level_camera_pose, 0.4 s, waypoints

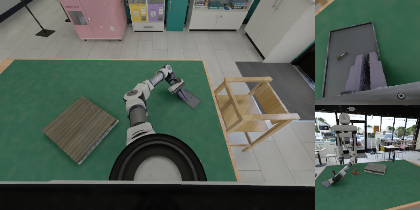R 187 686 493, 59 57 -57, -70 0 -72, 9. Base. Camera 704, 0 84 53, 100 0 0
R547672373559557443430500428009 B500500500

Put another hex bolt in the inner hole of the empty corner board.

R547672373559557443430500428000
